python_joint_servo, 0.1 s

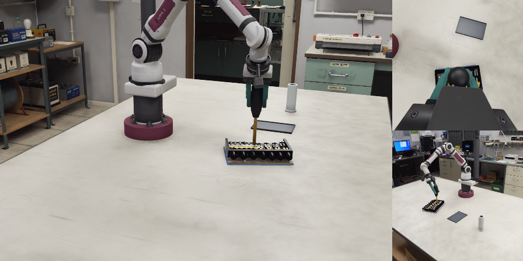R joints 20 34 95 3 81 -156, 384 -31 157, -8 47 -88, 98 18 0, 36. Camera 661 -1350 532, -32 89 -33, 94 34 1
arm.servo_j([0.344, 0.591, 1.654, 0.055, 1.421, -2.730])
arm.gripper.move(0.036)

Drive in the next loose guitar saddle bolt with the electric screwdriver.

arm.servo_j([0.342, 0.593, 1.662, 0.062, 1.402, -2.727])
arm.gripper.move(0.000)
